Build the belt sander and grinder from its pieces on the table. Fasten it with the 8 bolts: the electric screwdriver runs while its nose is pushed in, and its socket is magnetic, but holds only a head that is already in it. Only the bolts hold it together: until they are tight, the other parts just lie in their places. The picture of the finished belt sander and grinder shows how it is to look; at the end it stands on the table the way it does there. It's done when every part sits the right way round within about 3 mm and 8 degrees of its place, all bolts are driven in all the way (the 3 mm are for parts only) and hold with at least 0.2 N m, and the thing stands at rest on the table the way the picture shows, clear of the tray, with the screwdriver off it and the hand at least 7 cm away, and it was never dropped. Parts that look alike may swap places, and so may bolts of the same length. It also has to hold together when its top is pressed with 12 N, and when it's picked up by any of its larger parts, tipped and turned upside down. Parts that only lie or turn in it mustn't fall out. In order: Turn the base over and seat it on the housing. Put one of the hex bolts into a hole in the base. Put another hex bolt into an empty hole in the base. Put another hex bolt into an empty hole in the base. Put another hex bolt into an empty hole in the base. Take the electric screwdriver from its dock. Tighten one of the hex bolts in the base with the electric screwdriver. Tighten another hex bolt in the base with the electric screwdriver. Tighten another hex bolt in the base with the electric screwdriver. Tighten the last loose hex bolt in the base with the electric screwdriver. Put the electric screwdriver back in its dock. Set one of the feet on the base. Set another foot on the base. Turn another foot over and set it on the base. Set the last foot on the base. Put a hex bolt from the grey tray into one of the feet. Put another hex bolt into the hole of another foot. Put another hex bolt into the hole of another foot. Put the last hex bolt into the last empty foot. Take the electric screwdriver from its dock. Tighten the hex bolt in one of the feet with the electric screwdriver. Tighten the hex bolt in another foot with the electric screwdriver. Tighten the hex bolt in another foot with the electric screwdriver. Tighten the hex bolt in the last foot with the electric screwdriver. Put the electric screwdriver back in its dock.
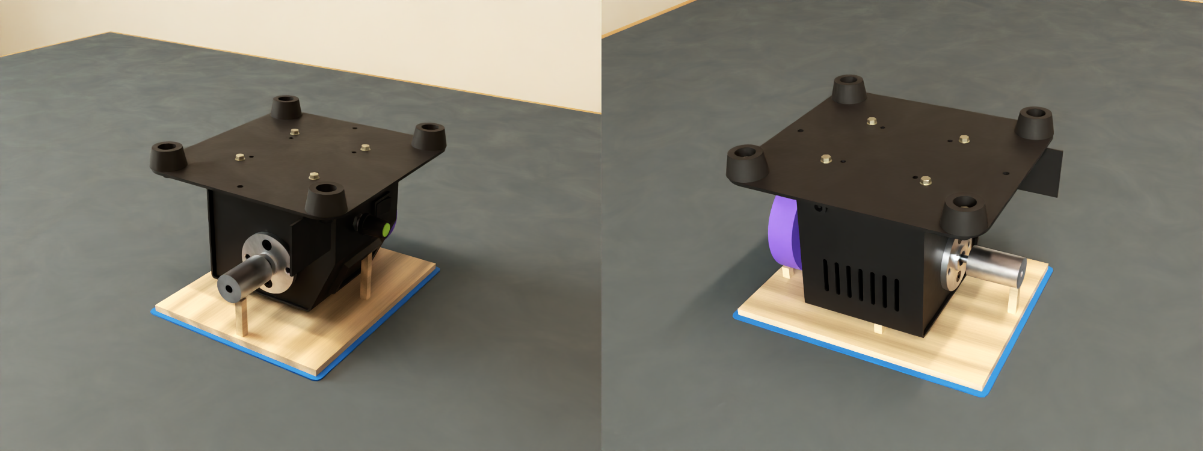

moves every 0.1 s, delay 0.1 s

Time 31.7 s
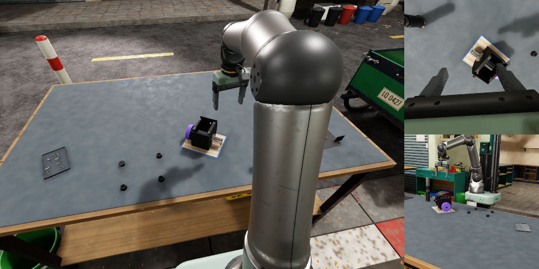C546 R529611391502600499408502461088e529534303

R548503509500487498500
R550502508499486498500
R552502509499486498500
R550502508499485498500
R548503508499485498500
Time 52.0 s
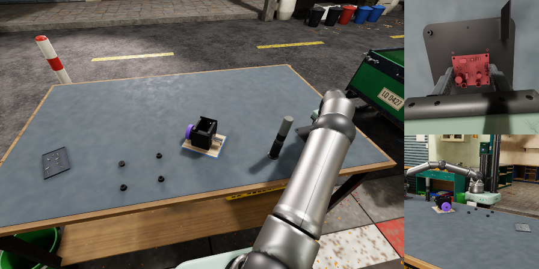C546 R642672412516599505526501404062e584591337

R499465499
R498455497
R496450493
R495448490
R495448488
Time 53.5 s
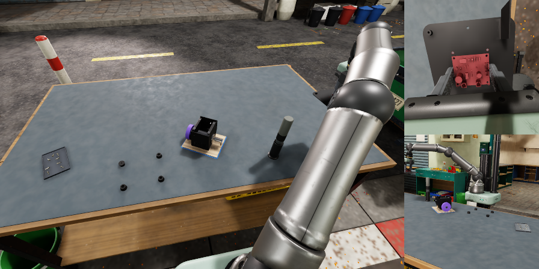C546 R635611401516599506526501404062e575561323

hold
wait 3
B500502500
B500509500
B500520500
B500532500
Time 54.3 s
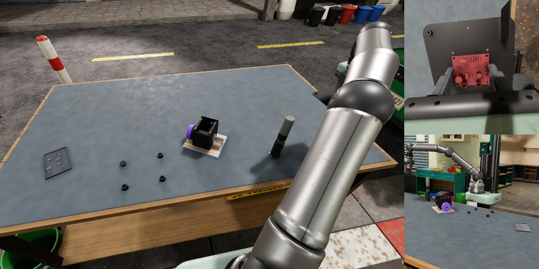C546 R635612401516599505526501404062e575561323

B500542499
B500550499
B500557499
B500561499
B500563499
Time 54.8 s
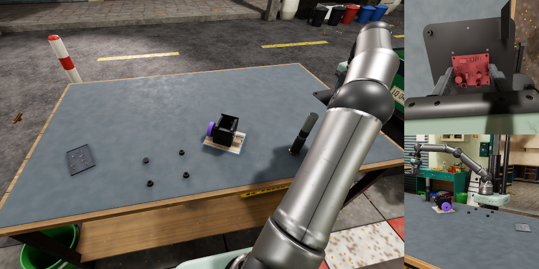C546 R635611401516599506526501404062e576561323

B500562499
B500559499
B499554500
B499547500
B500539499
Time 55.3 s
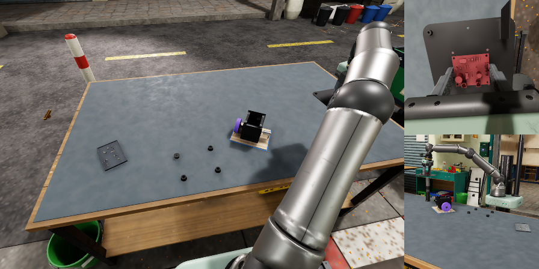C546 R635611401516599506526501404062e576561323

B500528499
B500517500
hold
hold
hold
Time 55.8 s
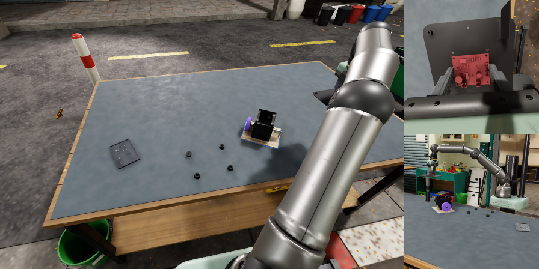C546 R635611401516599506526501404062e575561323

hold
hold
hold
hold
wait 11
R499491500
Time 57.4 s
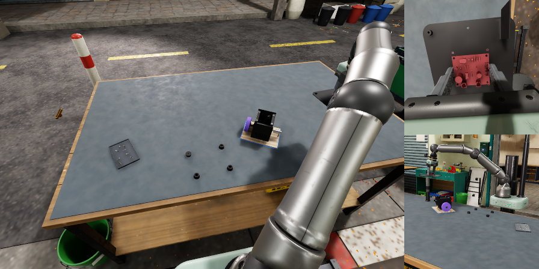C546 R635611401516599506526501404062e576561323

R498481500
R488479503501504500500
R475486506501510501500
R464499508501516501500
R460513509501520501500
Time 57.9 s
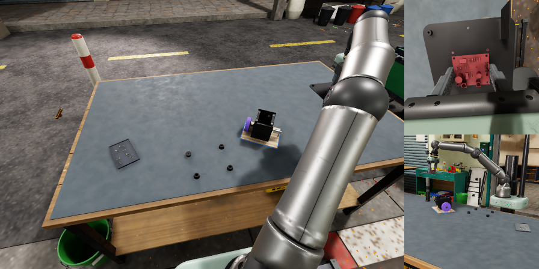C546 R625606404515599505512503401062e570558324

R459520509501521501500
R460523510501521501500
R459523510501520501500
R458523511500518500500
R457523511499514500500
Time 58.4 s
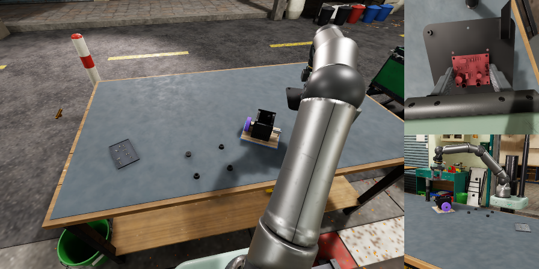C546 R602619409515599500472504404062e558554327

R457524512499510500500
R458525511499506499500
R459526511499503499500
R463527510498500500500
R467526509498499500500
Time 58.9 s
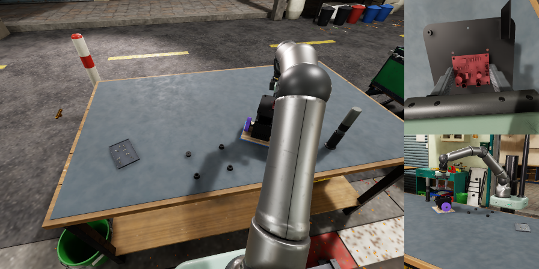C546 R579634415515599496462502407062e548558333

R477522506499499500500
R488517503
R497509500
R499503500
hold
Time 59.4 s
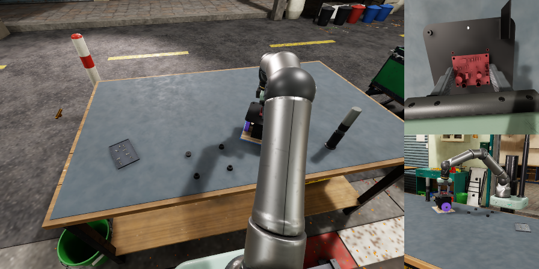C546 R572643417515599495463501407062e545560336

hold
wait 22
R500500500
R501502500
R501503499
R500503499
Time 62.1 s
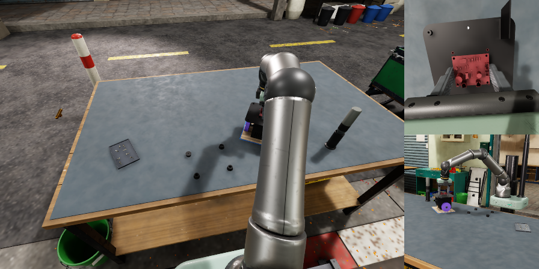C546 R573644417515599495463501407062e546561336

R499502499
R499502500
R500501500
R500502500
R500502500
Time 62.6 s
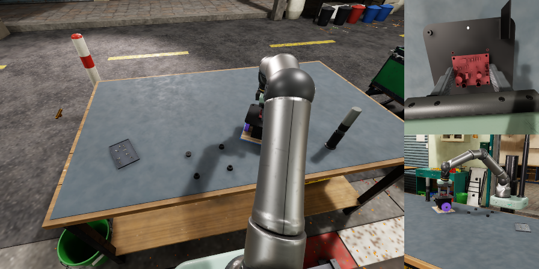C546 R573646417515599495463501407062e546561336

R500501500
R500500500
R499501500
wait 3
R500501500
hold
hold
R500503500500501500520
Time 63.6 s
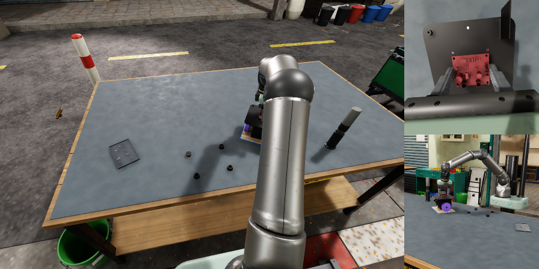C546 R572646417516599495463501407062e545561337

hold
R500502500
hold
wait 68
R500501500501500500460
R500501500501500500460
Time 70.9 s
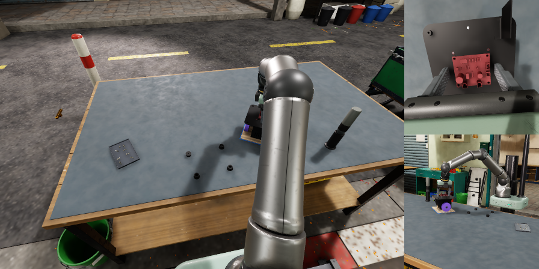C546 R572647417515599495462501407081e545561337

R500501500500500500460
R500501500500500500490
R500501500500500499490
R500501500500500499490
hold
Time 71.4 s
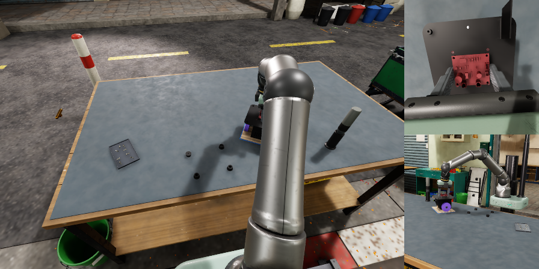C546 R572647417516599495462502407062e545561336

hold
R501501500500499500500
hold
R500501500500500500500
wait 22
R500500500
R500498500
R501496500500499500500
R501494501500498500500
R501493501500495500500
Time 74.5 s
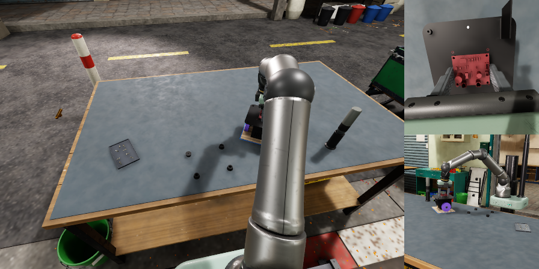C546 R573646417516599496464501407062e546561336

R500493500500491500500
R499494499500487500500
R499496499500485500500
R500497500500485499500
R500498500500485500500
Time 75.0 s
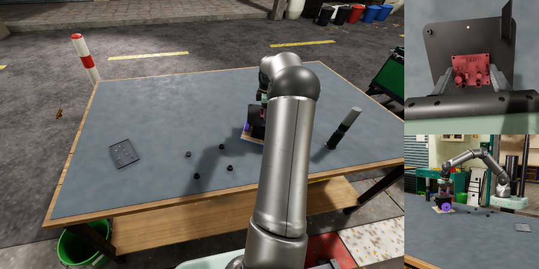C546 R573644417516599499488501401062e546558334

R499500500500486500500
R500502499500489500500
R499502500500492500500
R500501500
R500501499500498500500
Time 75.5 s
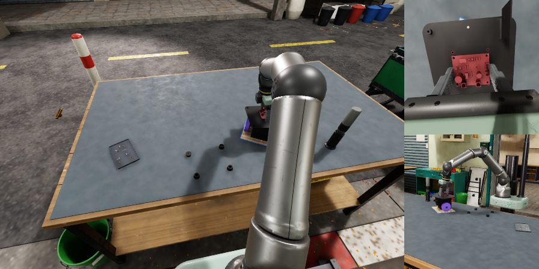C546 R572645417516599502507501400062e548557332

R500501499
R500501500
R500501500
R500501500
R500501500
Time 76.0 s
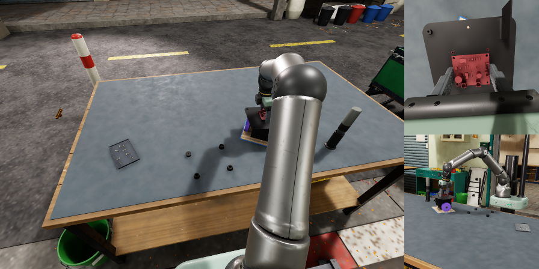C546 R573647417516599503508502400062e548557333

R500501500
R500502500
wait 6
R500504500500500500520
hold
hold
hold
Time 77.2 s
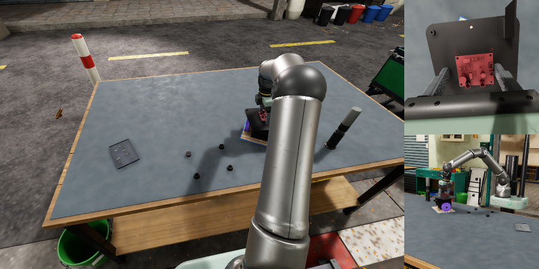C546 R573647417516599503508501400082e548558333

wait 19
R500500499
R500491500
R499480501500499499500
R495471501497495497500
R489472501494491494500
R483483501492486491500
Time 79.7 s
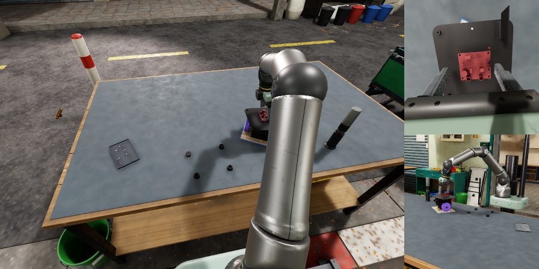C546 R571637417519598500513498401082e545556332

R482493502490482490460
R483497502489481490460
R485497501488480491460
R486497500488480491475
R488498501489480492500
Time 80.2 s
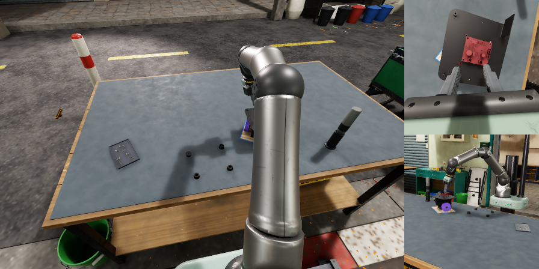C546 R562633418538592491544474414021e536559336

R488496502489480493500
R488496502488480493500
R487498502487480493500
R487499502486481493500
R487498503486481493500
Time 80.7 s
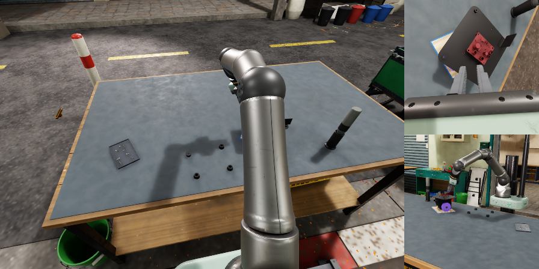C546 R555631419555583489567449446019e529563339

R486499503486482494500
R487500502487483495500
R489501501488485496500
R493503500491489496500
R496505500495494498500
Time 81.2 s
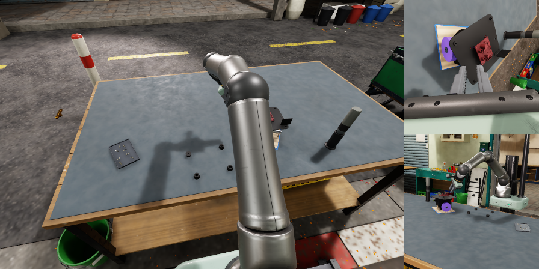C546 R548631420566574489572433484019e523566341

R499503500498498499500
hold
R500500500500500500500
hold
R500500500
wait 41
R500505500499500496500
